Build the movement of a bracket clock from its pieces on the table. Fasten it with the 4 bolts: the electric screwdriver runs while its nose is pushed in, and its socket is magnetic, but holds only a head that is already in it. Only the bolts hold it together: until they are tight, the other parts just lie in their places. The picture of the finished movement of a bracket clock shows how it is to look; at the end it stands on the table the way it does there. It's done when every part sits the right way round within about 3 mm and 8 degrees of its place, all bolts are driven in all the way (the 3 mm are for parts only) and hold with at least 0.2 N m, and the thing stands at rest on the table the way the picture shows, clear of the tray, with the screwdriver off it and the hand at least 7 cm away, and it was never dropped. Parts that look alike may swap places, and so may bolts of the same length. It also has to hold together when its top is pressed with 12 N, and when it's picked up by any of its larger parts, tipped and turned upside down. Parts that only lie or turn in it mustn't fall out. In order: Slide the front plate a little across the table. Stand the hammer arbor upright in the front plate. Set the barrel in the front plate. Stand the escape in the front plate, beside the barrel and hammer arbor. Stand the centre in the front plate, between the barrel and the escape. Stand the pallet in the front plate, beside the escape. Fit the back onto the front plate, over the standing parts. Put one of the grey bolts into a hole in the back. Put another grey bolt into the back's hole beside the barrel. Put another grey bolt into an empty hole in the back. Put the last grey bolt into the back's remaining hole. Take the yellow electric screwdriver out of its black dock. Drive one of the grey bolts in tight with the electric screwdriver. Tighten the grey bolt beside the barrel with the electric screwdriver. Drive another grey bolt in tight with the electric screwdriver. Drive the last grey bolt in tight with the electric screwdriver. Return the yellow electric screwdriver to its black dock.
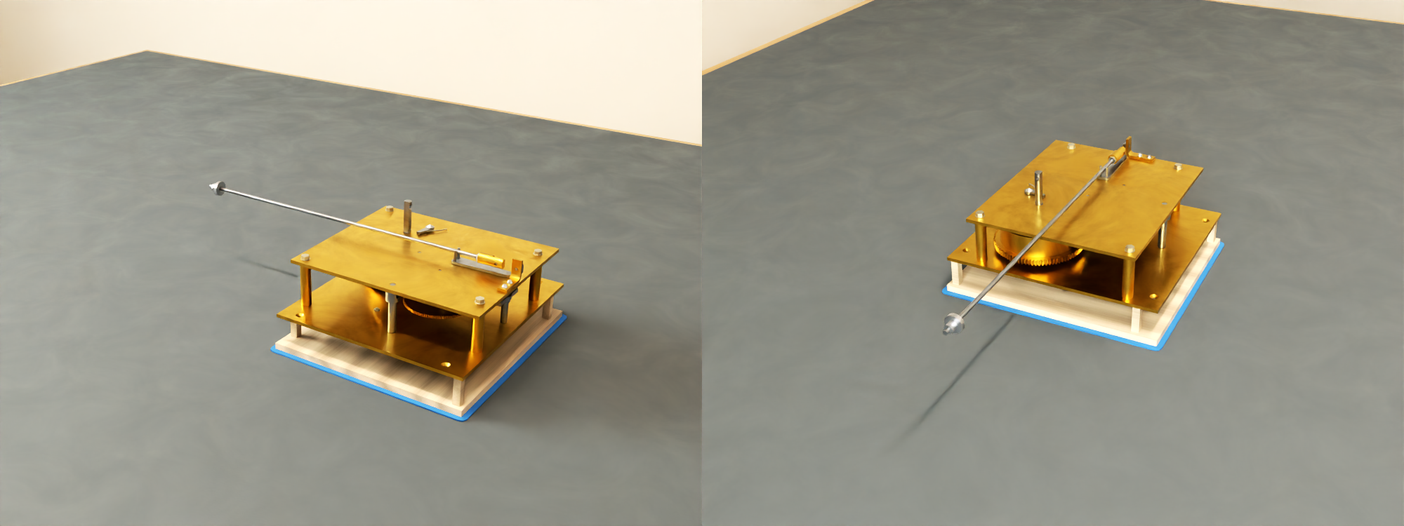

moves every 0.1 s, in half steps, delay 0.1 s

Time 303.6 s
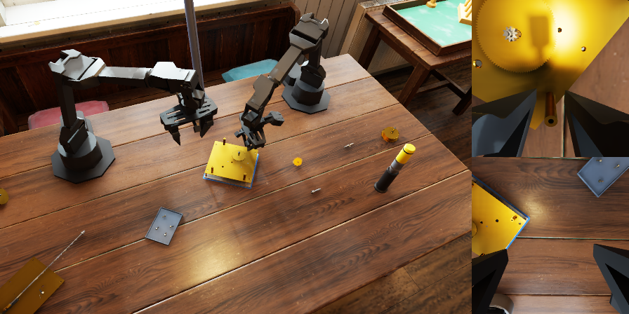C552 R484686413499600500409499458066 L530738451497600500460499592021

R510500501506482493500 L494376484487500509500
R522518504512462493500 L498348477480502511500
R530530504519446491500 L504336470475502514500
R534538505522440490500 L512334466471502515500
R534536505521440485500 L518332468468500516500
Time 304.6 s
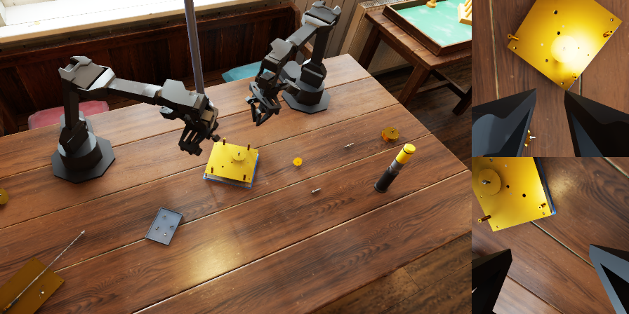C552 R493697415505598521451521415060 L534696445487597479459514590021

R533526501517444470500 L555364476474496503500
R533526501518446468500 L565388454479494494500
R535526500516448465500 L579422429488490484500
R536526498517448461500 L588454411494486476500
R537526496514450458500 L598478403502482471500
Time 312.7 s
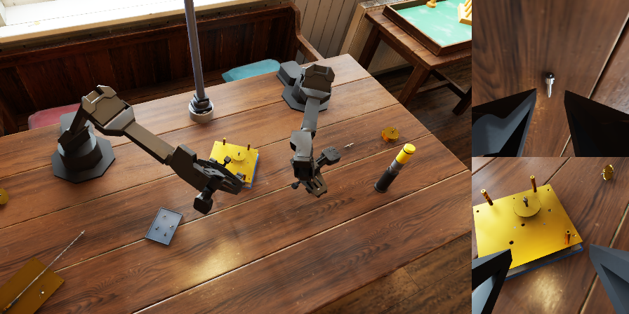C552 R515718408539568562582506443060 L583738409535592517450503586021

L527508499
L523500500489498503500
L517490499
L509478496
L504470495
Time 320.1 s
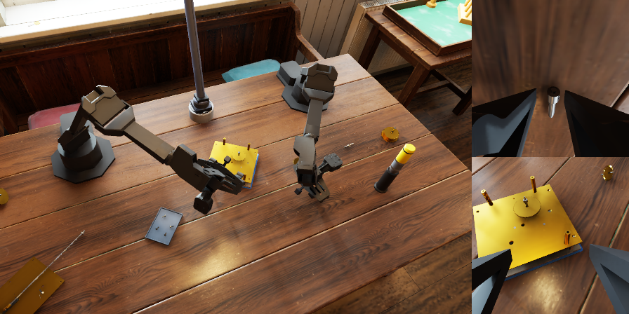C552 R515717408539568562582506443060 L588747411535592517448503586021

L496476491
hold
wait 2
L496484493
L498494493
L499502496500500500500
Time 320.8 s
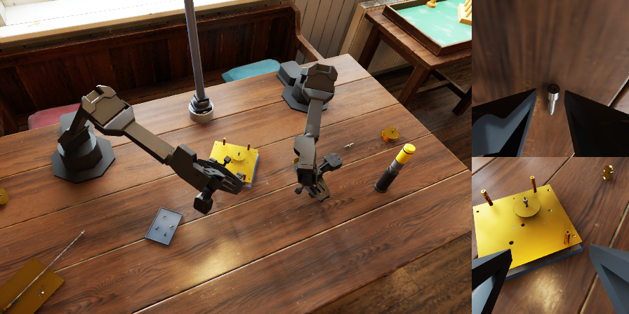C552 R515717408539568562582506443060 L588746411535592518448503586021

L501504496
L501500498
L498484493496500501500
L498474491
L499472489493500502500
hold
L497472489
hold
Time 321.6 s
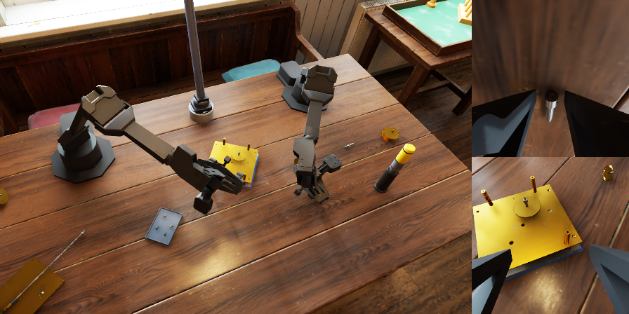C552 R515717408539568562582506443060 L588748411535592519448502586021

hold
L499472489492500500496
hold
L499472489492500500496
L498472491494500500496
L498472491493502502496
L498472491493502502496
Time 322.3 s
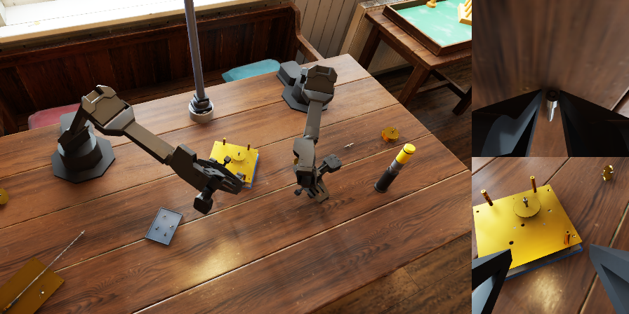C552 R515717408539568562582506443060 L588748411535592519448502586013

L498472491493500502497
L498472491494500500497
hold
hold
hold
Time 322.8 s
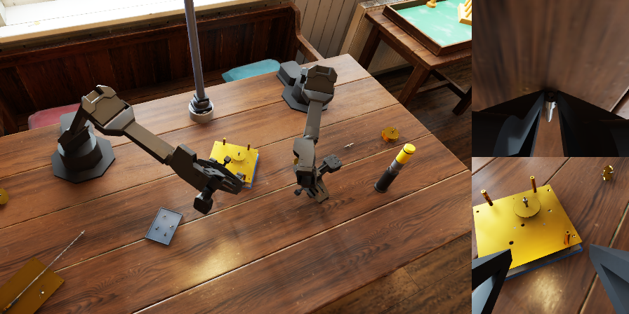C552 R515717408539568562582506443060 L588748411535592519449502586009

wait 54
L498452491491500502500
L501420490
L485394496490506512500
L458378502490514526500
L432390514490522543500
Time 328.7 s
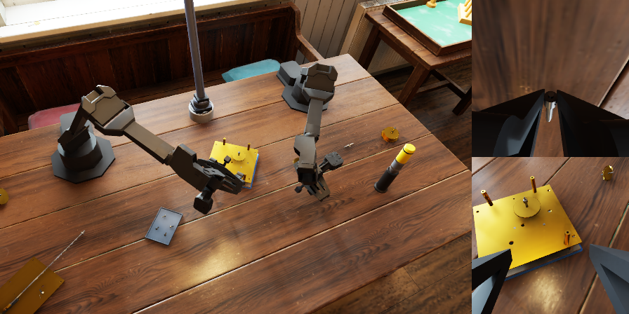C552 R515717408539568562582506443060 L587743412533592519450500587009

L414416525489526553500
L402436530489528559500
L395444532488528563500
L392446536488526563500
L391446540486524565500
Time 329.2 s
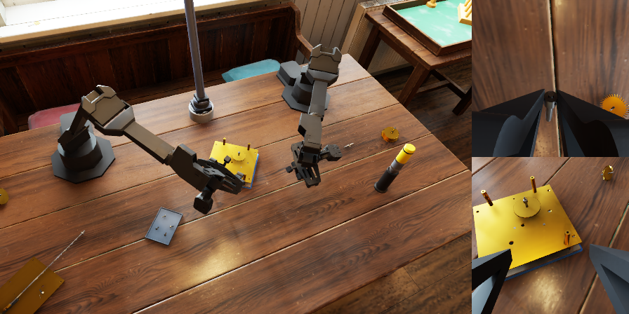C552 R515717408539568562582506443060 L571734417501599515469487594009

L390444542486520565500
L390442542483518566500
L393436540481512567500
L394430536476508568500
L399422534474502568500
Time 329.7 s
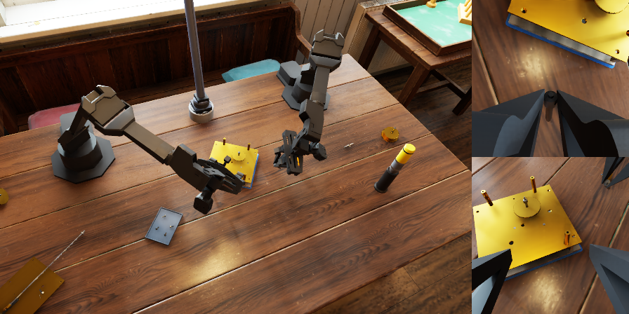C552 R515717408539568562582506443060 L550729426461591512489483598009

L406416531473496567500
L416416530473488565500
L432418526472478563500
L448434521473468557500
L467456513477460552500
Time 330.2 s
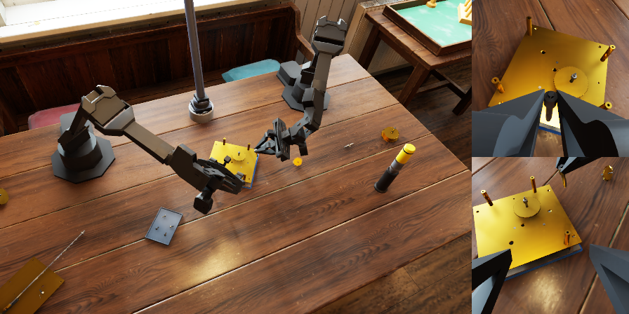C552 R515717408539568562582506443060 L534719433426567497490494599009

L485494508485460539500
L497532503493468525500
L502550501498478514500
L501548498
L498540499501492502500
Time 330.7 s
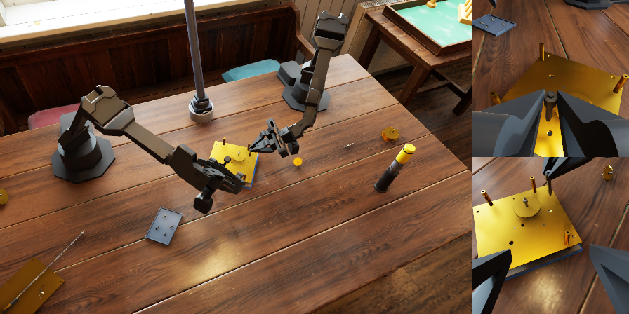C552 R515717408539568562582506443060 L532724435417550476471498596009

L496520499
L497500497
L495488496498500501500
L497482495495500503500
hold
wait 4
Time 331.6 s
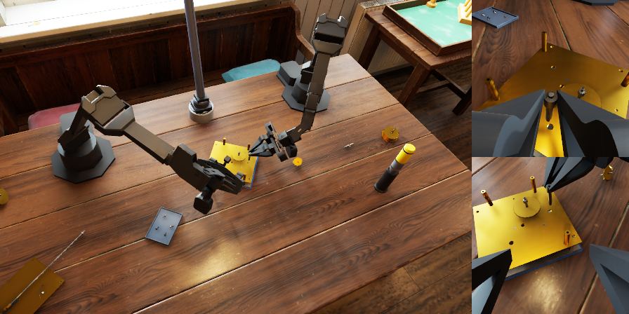C552 R515717408539568562582506443060 L531728435417550474469498595009

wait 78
L497486497
L497496497498502501500
L497506497499502502500
L496512499
L495510496499502504500
hold
hold
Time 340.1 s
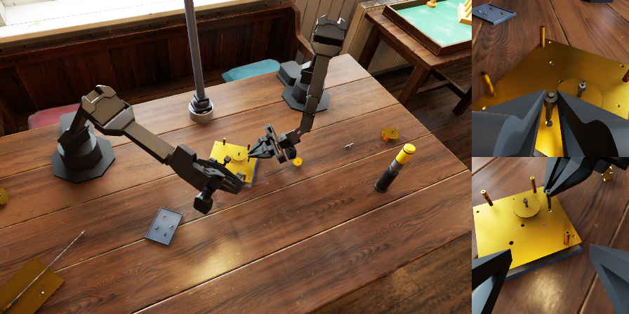C552 R515717408539568562582506443060 L531731435417550476470497595009

L497488495
L500484494
hold
hold
L500482494496500501500
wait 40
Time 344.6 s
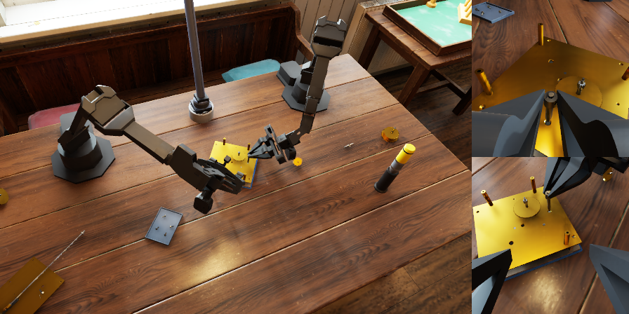C552 R515717408539568562582505443060 L531732435417550476471497596009

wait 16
L498486491
L499490489498498501500
hold
hold
hold
L496484491
hold
hold
L496482491495500503500
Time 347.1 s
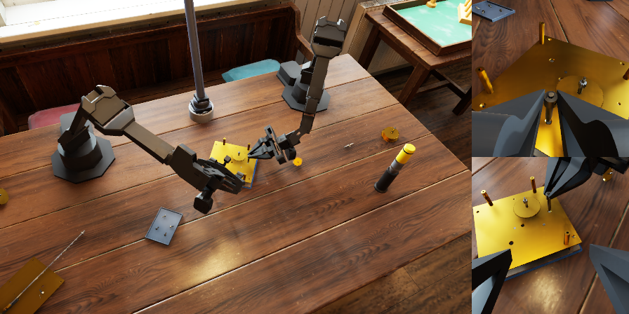C552 R515717408539568562582505443060 L531732435417551476470496595009

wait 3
L496484491
L496488491
L495490488498500501500
hold
L496488491
L497482495
L497480495495500503500
hold
hold
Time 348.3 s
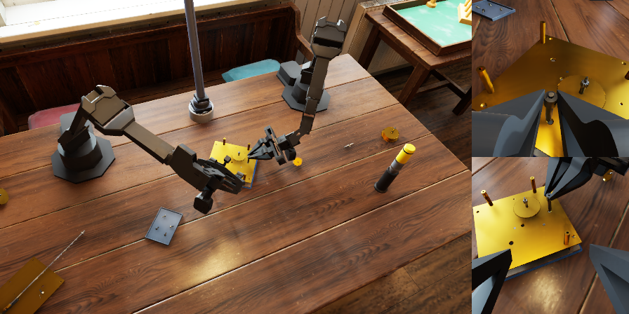C552 R515717408539568562582505443060 L531732435417551476470496595009

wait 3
L497480497
L498478499
L498476501
hold
hold
L497476497
L497476495
hold
L497478495
hold
hold
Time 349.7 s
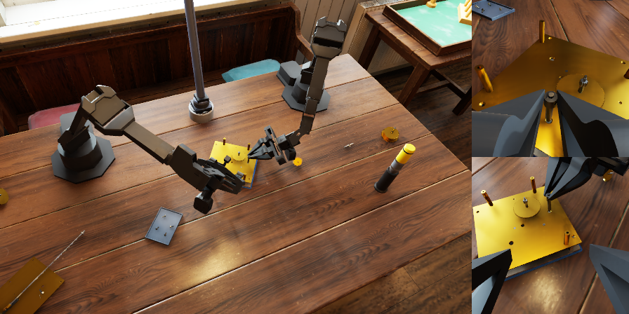C552 R515717408539568562582505443060 L531733435417551476470496595009

hold
hold
L499486496498500501500
L499492498
L499494498499500502500
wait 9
L499496498
L498500499500500500500
L498500499
hold
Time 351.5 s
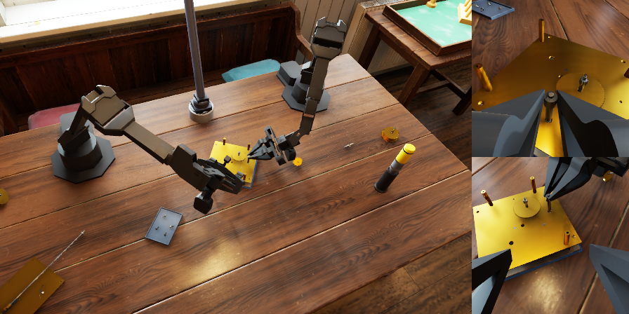C552 R515717408539568562582505443060 L531733435417551477471496595009

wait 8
L499496498
L499498498
L499498496
hold
L497496495
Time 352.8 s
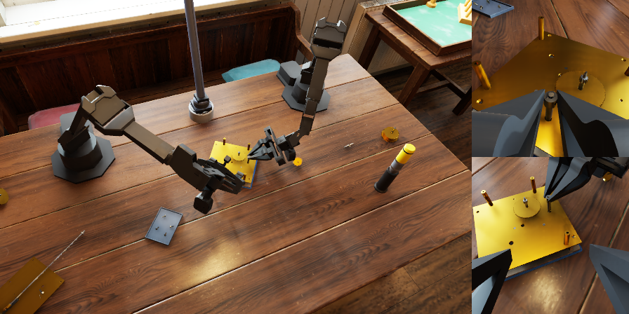C552 R515717408539568562582505443060 L531734435417551477471495595009

hold
hold
hold
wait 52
L497490495498500501510
L497486495
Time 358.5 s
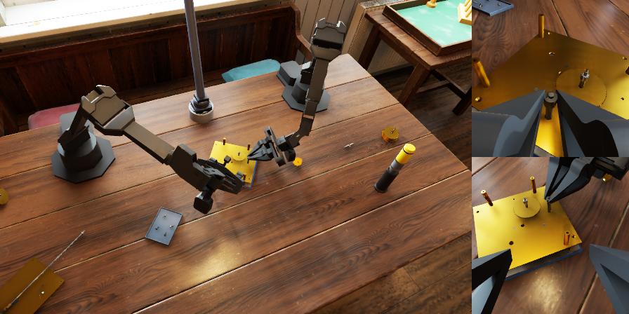C552 R515717408539568562582505443060 L531735435417551477471495595009

L497480495496500501500
hold
L498478493495500503500
hold
hold
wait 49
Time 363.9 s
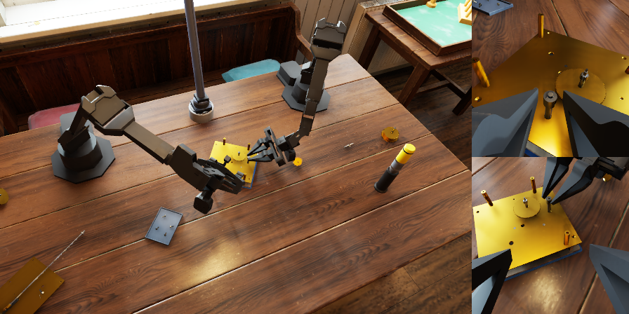C552 R515717408539568562582505443060 L531735435417552477471495595019

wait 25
R489480501497494495500 L509462496
R470482502495484495500 L524436503
R451490503495476495500 L549406497488502499500
R441492502497472495500 L568386486479504494500
R444488499497474495500 L591394478469508485500
R450484500499478496500 L612410472461512476500
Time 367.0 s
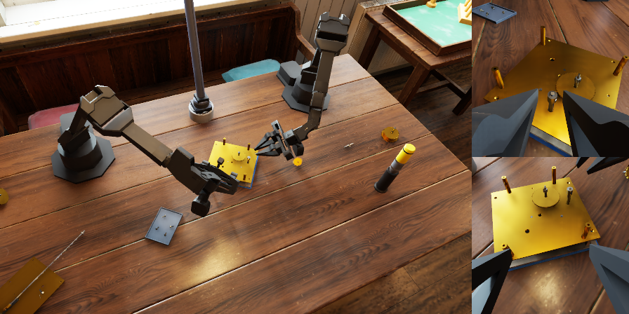C552 R509720409532568565588505452060 L537727436418552477471497596019

R465480500 L626428474459516468500
R479474500498492493500 L634442476460516464500
R494474500498496493500 L636456483465514461500
R502476499497498495500 L637466485470514460500
L638476490475514457500
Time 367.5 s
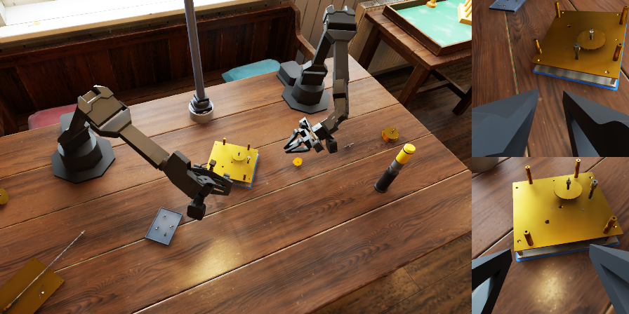C552 R503722409525568569592506461060 L563718432429565472484524596019

L637480495479512457500
L637480502483512458500
L638480504487510459500
L641478509489510459500
L645478516491508458500
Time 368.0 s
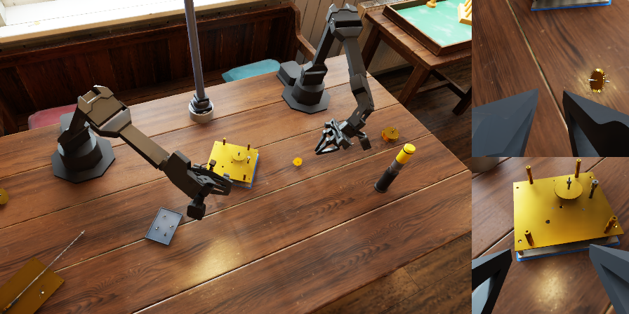C552 R503722409525568569592506461060 L590719432447580472501533594019

L645476523493508459500
L642474528497508460500
L640472536499506460500
L637468543501506461500
L635464551503504461500
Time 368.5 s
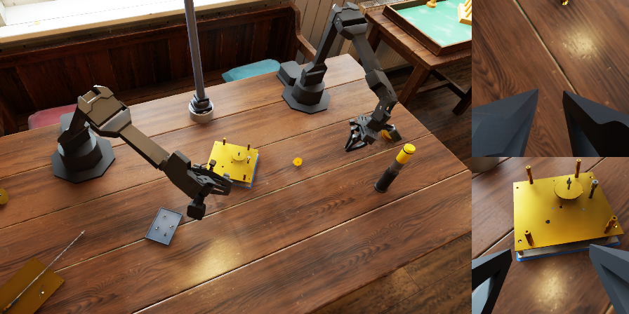C552 R503722409525568569592506461060 L616720438465591476513530594019

L632460554505504462500
L631462560509502463500
L631466566510502463500
L629476574516502467500
L625488579519502470500
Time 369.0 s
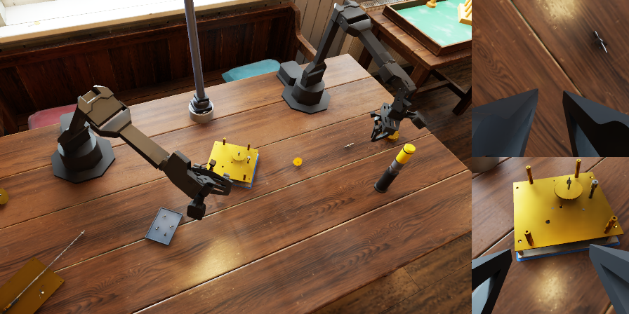C552 R503722409525568569592506461060 L644718451489598486523517596019

L620494584522502473500
L617498585526500476500
L612500588527500479500
L610500590528498481500
L591516582523498484500
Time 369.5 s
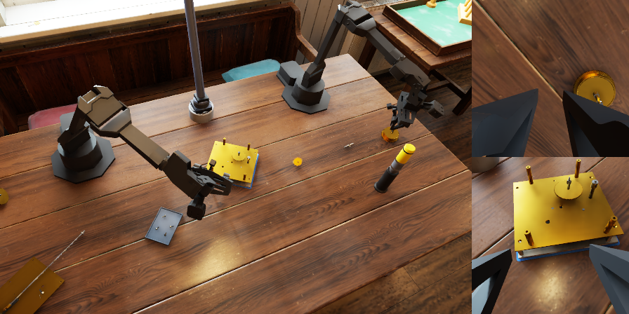C552 R503722409525568569592506461060 L664719467503600501525498597019

L568538567518500488500
L544550544511500491500
L523554527505500495500
L513538514
L507520506
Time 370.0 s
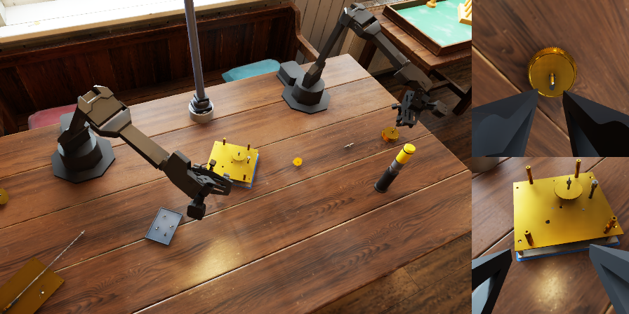C552 R503722409525568569592506461060 L677728479510598514524484596019

L506502502
L503488497497500497500
L504486495
L504484495
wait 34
R504480499
hold
hold
hold
hold
L507498498
L510518503499500498500
L510538507
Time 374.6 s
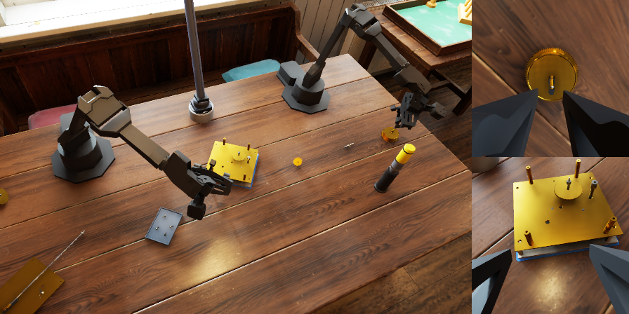C552 R503722409525568569592506461060 L677730480510599514524484596019

L511552512
L511550513501498498500
L507540510
L506528508
L505514505501500498500
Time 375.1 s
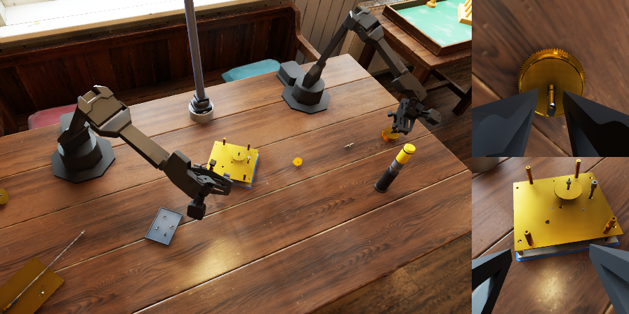C552 R503722409525568569592506461060 L678738481510598514523484596019

L506502502
L505490497499500498500
L505486495497500497500
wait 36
L505490497
L502494499499500498500
L502498499
L502498499500500500500
L502494499
L502490499499500498500
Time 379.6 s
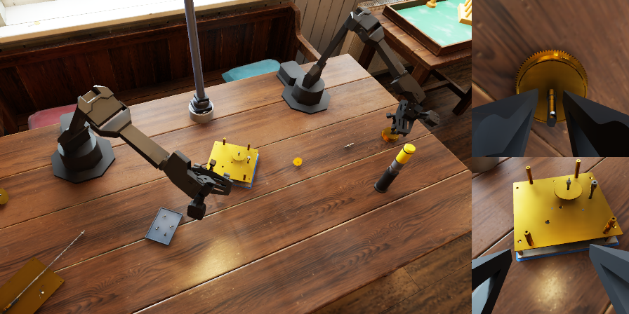C552 R503722409525568569592506461060 L678741482511598514523484596019

L505486497
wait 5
L505490497
L504496499499500498500
L502502501500500500500
hold
hold
L502492501499500498500
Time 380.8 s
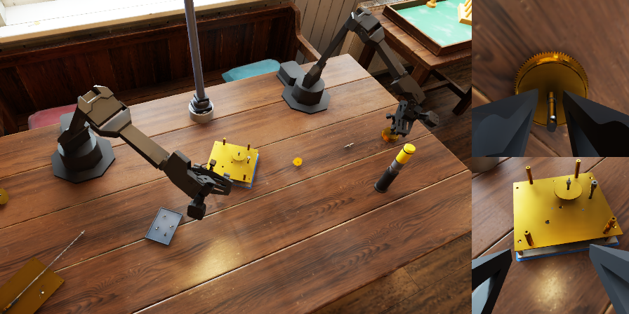C552 R503722409525568569592506461060 L678742482510598515523483596019

L502488499
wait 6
L502492499499500498500
L502496501
hold
hold
L504490499
L507486498
L507486498497500497500
hold
hold
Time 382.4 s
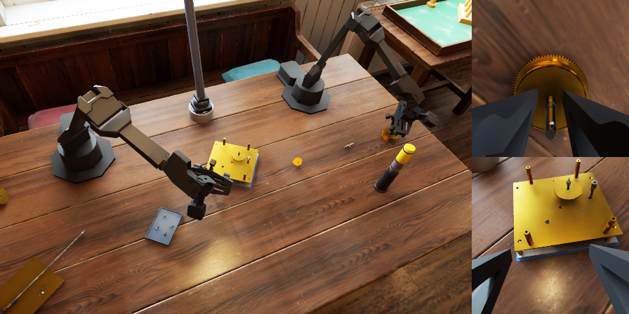C552 R503722409525568569592506461060 L678742482509598515523483596019

hold
hold
L507486498497500495492
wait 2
L505486497497500497496
hold
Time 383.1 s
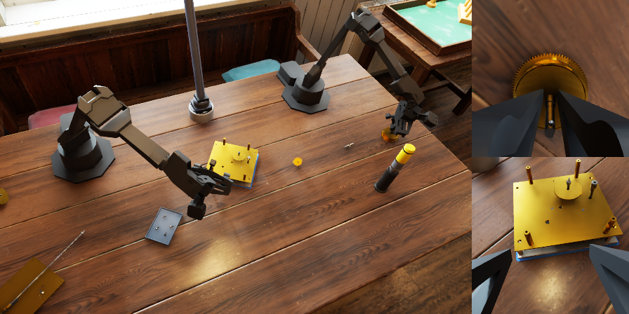C552 R503722409525568569592506461060 L678742482510598515523483596007

L505486497497500497497
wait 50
L505482497
L507452496495500495500
L509414490492502491500
L509374476487504486500
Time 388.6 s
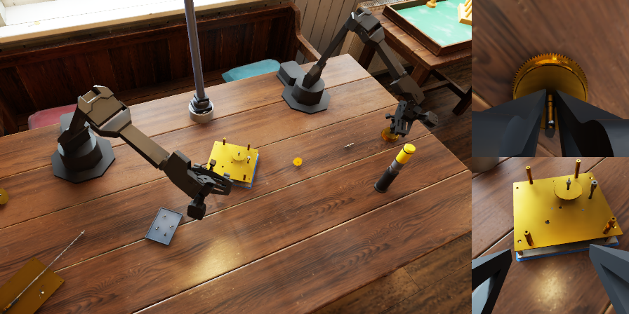C552 R503722409525568569592506461060 L678742483509598515524483596007

L508346459481506480500
L496340443478508475500
L486340434474512474500
L476344431470512473500
L472346432468514472500
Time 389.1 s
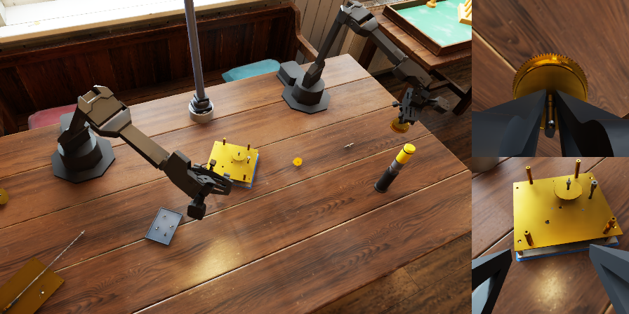C552 R503722409525568569592506461060 L677721476518598507526488596007

L466348438468512474500
L460348443468514474500
L455346448467514476500
L450346450465514476500
L444344457465514477500
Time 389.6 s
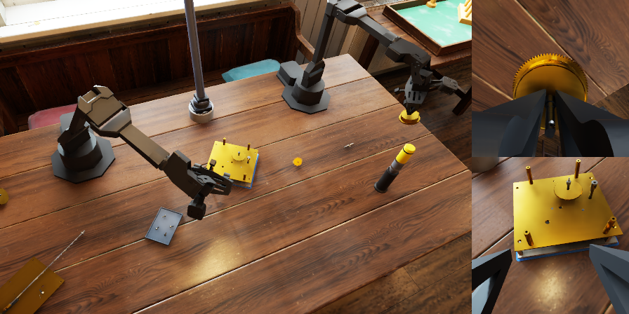C552 R503722409525568569592506461060 L671699466530595490533499594007

L439344466464514479500
L431352466467518484500
L425366458470520487500
L418398439477524493500
L410428422485526500500
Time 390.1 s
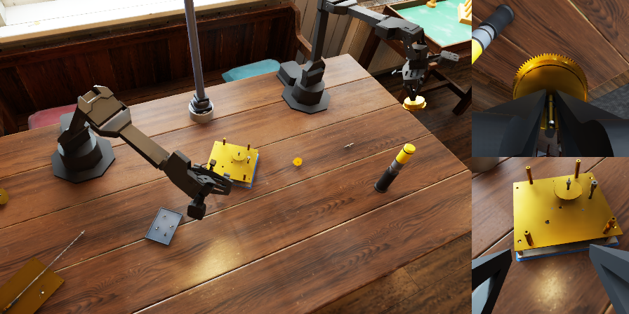C552 R503722409525568569592506461060 L658674456537587468545513588007

L402444414491528504500
L395456410494528507500
L389460414494530507500
L384464419494530507500
L380468426494530507500
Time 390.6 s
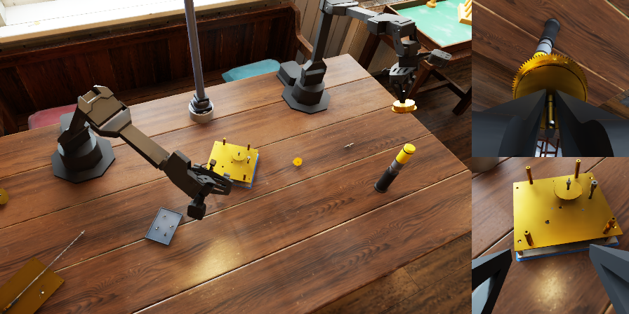C552 R503722409525568569592506461060 L639665440527587458560519578007

L374470431494528507500
L370470438494528507500
L369470448496528507500
L370470459496528507500
L372470468496528507500
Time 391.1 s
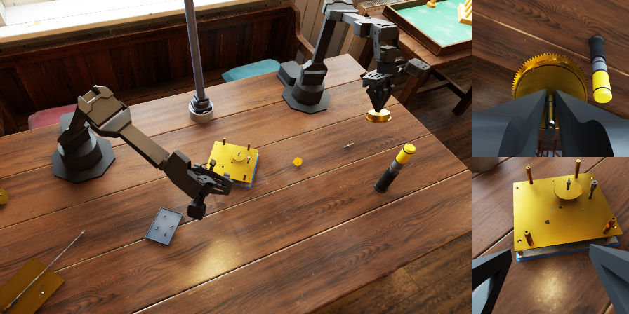C552 R503722409525568569592506461060 L614662427514588454573522564007

L368470473495528509500
L365468478495528509500
L359470485498528508500
L357470492498528508500
L354472500498530508500
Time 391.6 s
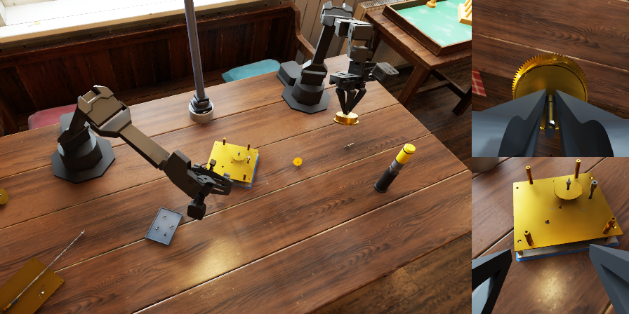C552 R503722409525568569592506461060 L588660421500588453583526549007

L357472507498528508500
L361474512498528508500
L365476522498528508500
L366478531498528508500
L366480541500528508500
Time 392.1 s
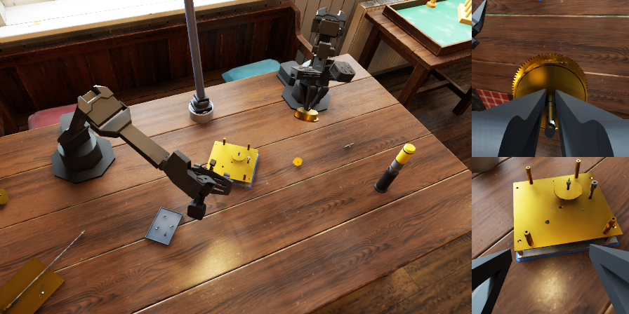C552 R503722409525568569592506461060 L560659422488589456590528533007

L366484547500528508500
L368486554500528506500
L370486556500528506500
L371486557500528506500
L377500552505526504500
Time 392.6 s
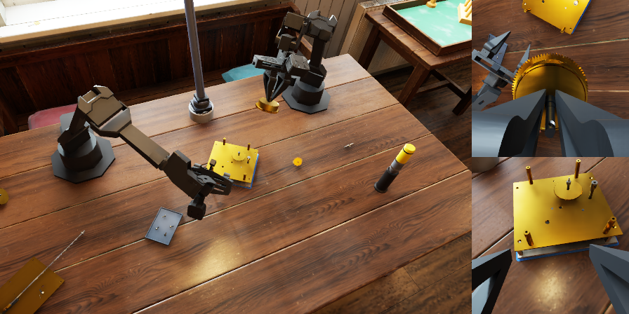C552 R503722409525568569592506461060 L537659429478590461594530518007

L385518544508522500500
L408548524514516496500
L434574500515508492500
L457596482516504488500
L475608472516500486500
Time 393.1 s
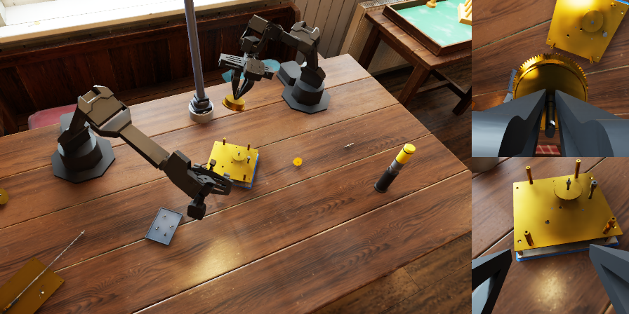C552 R503722409525568569592506461060 L512668437475593474596527504007

L480614474516500486500
L482618476519500485500
L485622481519500485500
L490622485519500485500
L491616489516500486500
